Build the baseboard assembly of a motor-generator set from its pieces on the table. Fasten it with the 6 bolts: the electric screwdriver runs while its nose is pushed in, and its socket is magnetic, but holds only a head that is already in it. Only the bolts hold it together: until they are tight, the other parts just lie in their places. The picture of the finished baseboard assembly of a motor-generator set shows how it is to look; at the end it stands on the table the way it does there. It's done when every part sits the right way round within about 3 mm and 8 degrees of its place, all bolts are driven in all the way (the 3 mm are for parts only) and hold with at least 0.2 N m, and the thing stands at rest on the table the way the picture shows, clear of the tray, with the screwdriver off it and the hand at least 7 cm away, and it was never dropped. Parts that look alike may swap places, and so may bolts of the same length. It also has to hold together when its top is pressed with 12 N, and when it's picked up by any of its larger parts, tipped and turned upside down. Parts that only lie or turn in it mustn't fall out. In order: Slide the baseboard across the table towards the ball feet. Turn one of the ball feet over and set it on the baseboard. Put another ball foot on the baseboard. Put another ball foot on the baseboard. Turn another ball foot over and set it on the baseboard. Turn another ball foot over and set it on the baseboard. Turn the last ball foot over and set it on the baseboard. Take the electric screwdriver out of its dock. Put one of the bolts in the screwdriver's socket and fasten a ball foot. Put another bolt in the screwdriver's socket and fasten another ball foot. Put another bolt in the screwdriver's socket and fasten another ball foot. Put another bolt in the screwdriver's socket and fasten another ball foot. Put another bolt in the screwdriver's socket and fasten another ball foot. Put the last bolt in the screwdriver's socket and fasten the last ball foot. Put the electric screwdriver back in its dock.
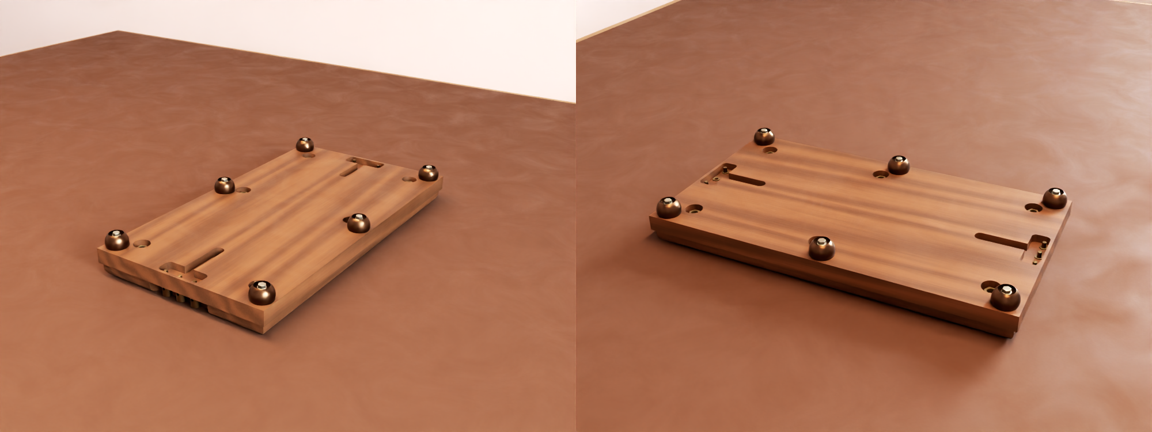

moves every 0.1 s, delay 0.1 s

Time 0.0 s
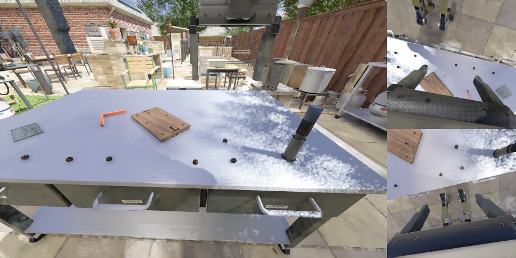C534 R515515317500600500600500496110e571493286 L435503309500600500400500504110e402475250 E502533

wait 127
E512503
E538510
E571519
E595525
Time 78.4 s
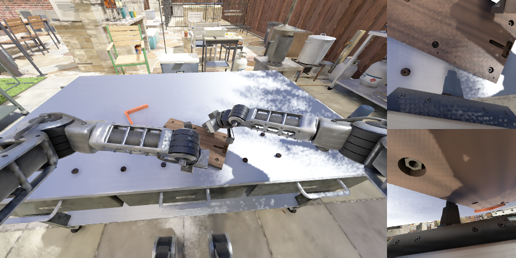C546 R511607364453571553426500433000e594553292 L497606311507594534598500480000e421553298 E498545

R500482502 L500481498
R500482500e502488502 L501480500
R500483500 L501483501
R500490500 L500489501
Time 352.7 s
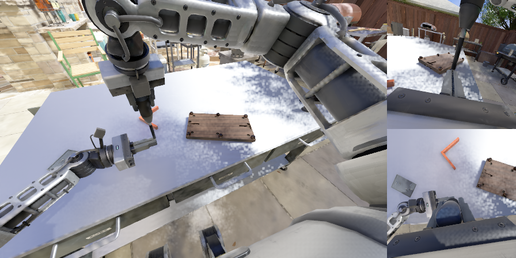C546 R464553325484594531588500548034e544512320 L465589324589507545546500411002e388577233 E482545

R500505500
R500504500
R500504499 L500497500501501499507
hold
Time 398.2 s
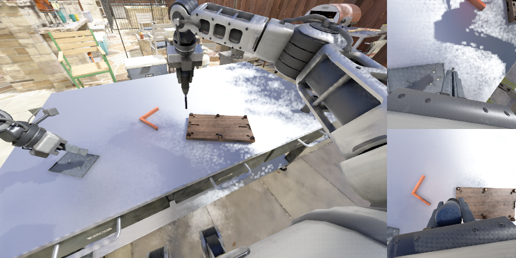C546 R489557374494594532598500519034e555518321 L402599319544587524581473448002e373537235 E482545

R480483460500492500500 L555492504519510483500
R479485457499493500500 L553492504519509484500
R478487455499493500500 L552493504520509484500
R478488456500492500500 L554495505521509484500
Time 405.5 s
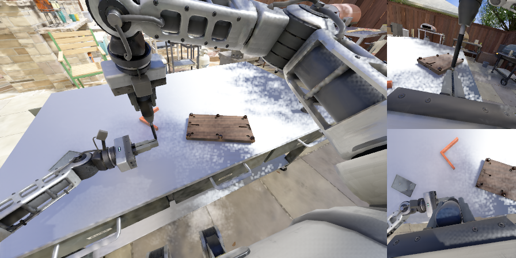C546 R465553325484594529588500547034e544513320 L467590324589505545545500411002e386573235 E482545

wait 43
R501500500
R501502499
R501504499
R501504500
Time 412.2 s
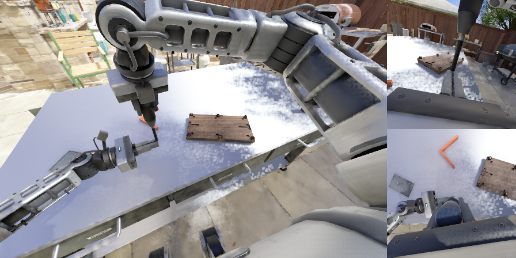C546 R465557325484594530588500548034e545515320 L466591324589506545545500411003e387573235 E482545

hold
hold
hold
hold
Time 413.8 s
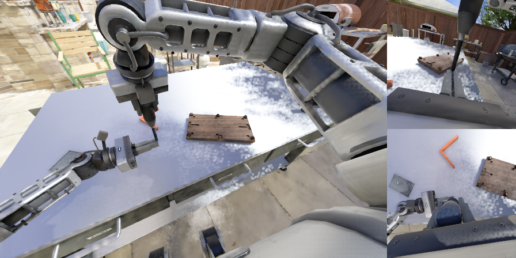C546 R466557325484594529588500547034e545515320 L466591324589506545545500411003e387573235 E482545

hold
hold
hold
hold
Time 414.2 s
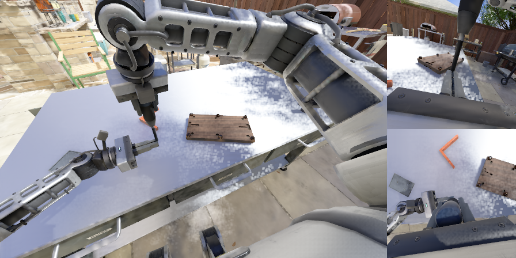C546 R466557325484594529588500547034e545515320 L466591324589506545545500411003e387573235 E482545

hold
hold
hold
hold
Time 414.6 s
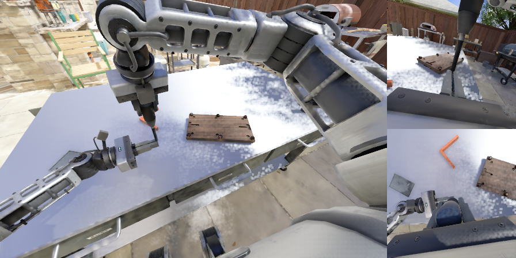C546 R466557325484594529588500547034e545515320 L466591324589506545545500411003e387573235 E482545

hold
hold
hold
hold
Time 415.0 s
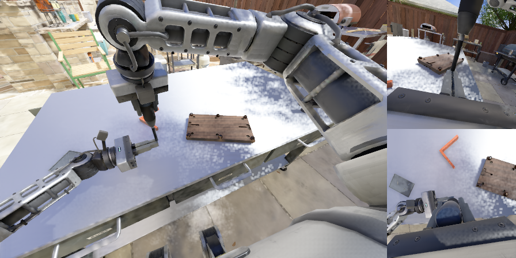C546 R466557325484594530588500547034e545515320 L466591324589505545545500411003e387573235 E482545

hold
hold
hold
hold
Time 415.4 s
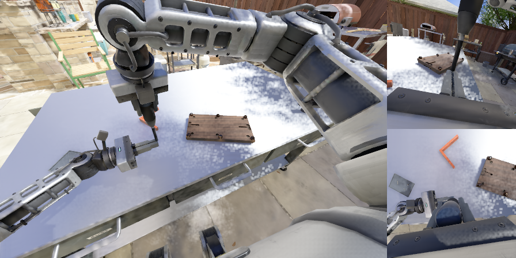C546 R466557325484594529588500548034e545515320 L466591324589506545545500411003e387573235 E482545

hold
hold
hold
hold
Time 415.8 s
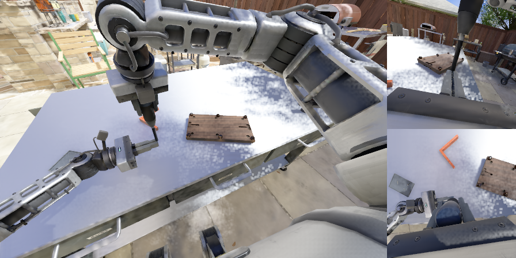C546 R466557325484594529588500548034e545515320 L466591324589506545545500411003e387573235 E482545

hold
hold
hold
hold
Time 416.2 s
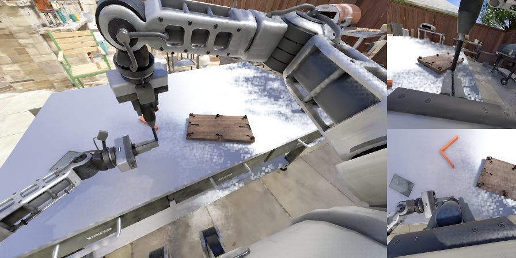C546 R466557325484594529588500547034e545515320 L466591324589506545546500411003e387573235 E482545

hold
hold
hold
hold
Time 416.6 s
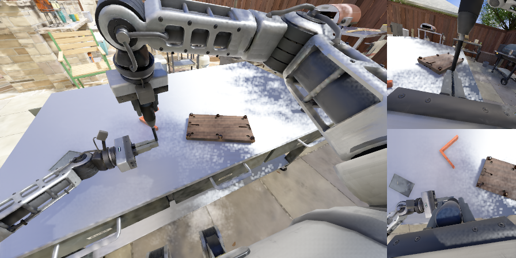C546 R466557325484594529588500548034e545515320 L466591324589506545545500411003e387573235 E482545

hold
hold
hold
R500502500
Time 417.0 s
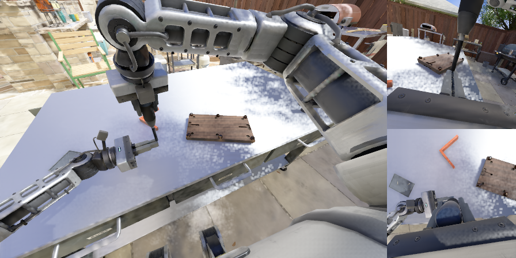C546 R466557325484594530588500547034e545515320 L466591324589505545545500411003e387574235 E482545

R500499500
R500497499 L500498500500500500515
L500499500500500500511
R500500500
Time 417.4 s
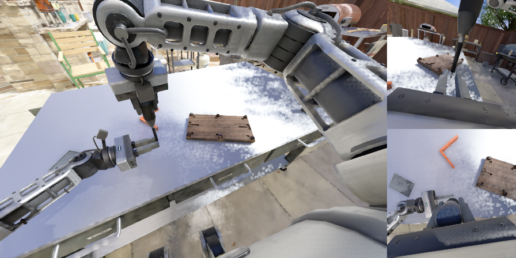C546 R466556325485594529588500547034e545514320 L467590324589505545545501411016e387573236 E482545

hold
R500496500
R500492499
R500485500
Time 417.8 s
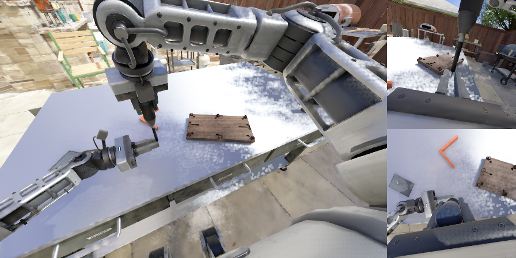C546 R466555325484594529588500547034e545514320 L467590324589506545545500411014e387573235 E482545

R502475502
R507472506500501500500 L501500501
R519482516500503500500 L504500504499500501500
R529496526500505500500 L508501509498501504500
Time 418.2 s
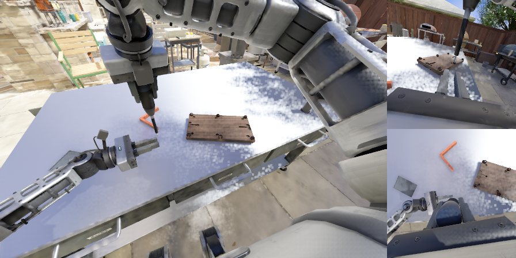C545 R470546328485594529589500545034e548510320 L467590325589506545545500411014e387573237 E482545

R534503531500505500500 L514501518497501508500
R535504531500505500500 L521502525496502511500
R536504532500506500500 L525504529494503512500
R536505534500506500500 L527506531494503514500
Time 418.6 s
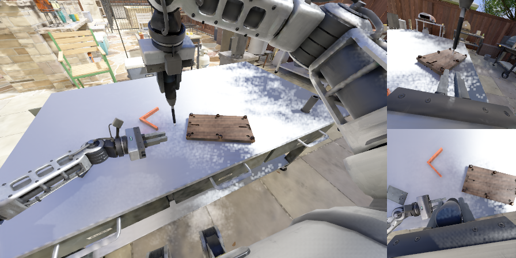C546 R485548342487594530592500538034e562514319 L476592335589522541542501409014e390566252 E482545

R535505535500506500500 L529509533494502515500
R535506534500505500500 L529513533494502514500
R536508533500505500500 L527516534494503514500
R535510532500505499500 L526518533494503514500
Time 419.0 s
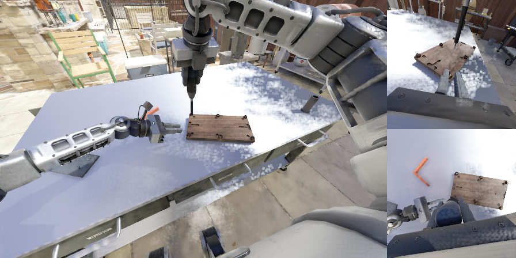C546 R501551357490595531595500530034e573518318 L488597350583544534538501407014e404555272 E482545

R533512530500506499500 L527518530494502513500
R531513529500506500500 L524519526495502512500
R532513531501505500500 L516518518496502509500
R533514531501505500500 L508516511498501505500
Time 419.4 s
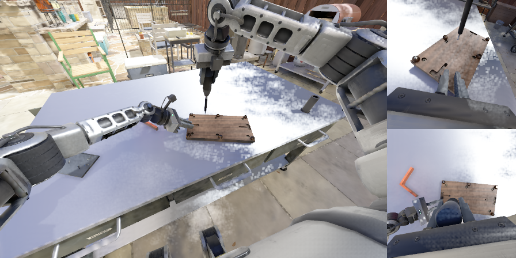C546 R514556369492595531597500523034e577520316 L498604360576559528534500406014e421552282 E482545

R532514530500505500500 L502514505
R530514527500505500500 L501509501
R525517522501504500500 L500505500
R518518517501503500500
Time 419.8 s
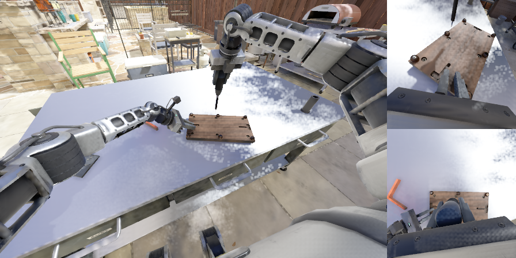C545 R528563382495595532599500516034e581524315 L499608362575561527534500406014e430554285 E482545

R509515510 L499505499
R502510503
R499505500
hold
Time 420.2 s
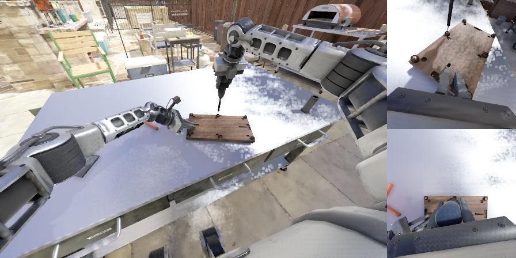C545 R531570385496594533599500514034e582527315 L499608362575561527534500406014e430554284 E482545

R500499500
hold
hold
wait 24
R501501500
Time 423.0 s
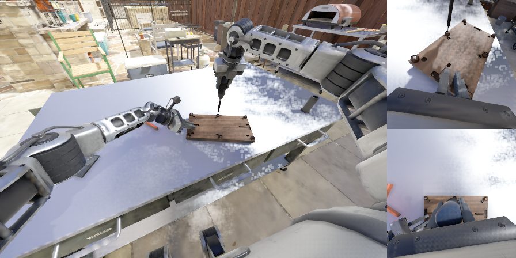C545 R531570385495594533599500514034e582527315 L499608362575561527534500406014e430554284 E482545

R501502501
R501503501
R501504501
R500505501
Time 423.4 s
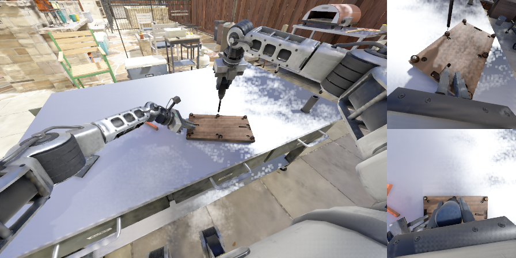C545 R531571385495594533599500514034e583528315 L499608362575561527534500406014e430554284 E482545

R500505500
R500505499
R500505499
R500504500
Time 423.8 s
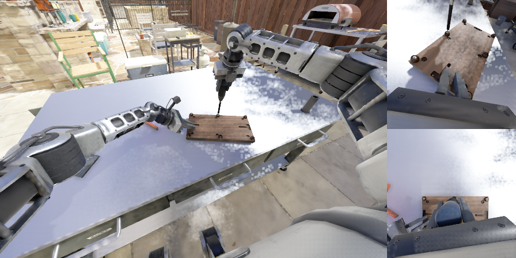C545 R532573385495594533599500514034e583529315 L499608362575561527534500406014e430554284 E482545

R500504501
R500503500
R500499500 L500500500500500500500
hold
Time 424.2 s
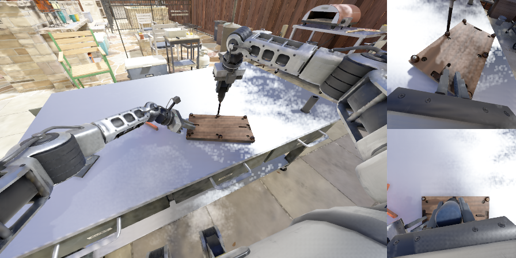C545 R532574385496594533599500514034e583529315 L499608362575561527534500406014e430554285 E482545

hold
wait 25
R500500500
R500502500
R500504500
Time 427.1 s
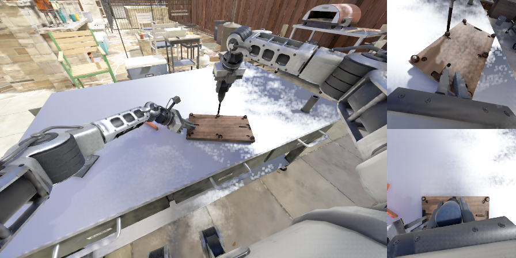C545 R532574385495594532599500514034e583529315 L499608362575561527534500406014e429554284 E482545

R500505500
R500506500
hold
hold
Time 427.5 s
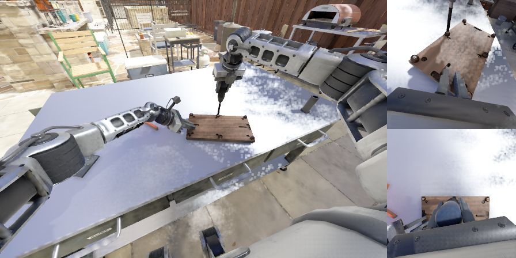C545 R532575385496594533599500514034e583529315 L499608362575561527534500406014e430554284 E482545

R501505500
R501506500
hold
hold
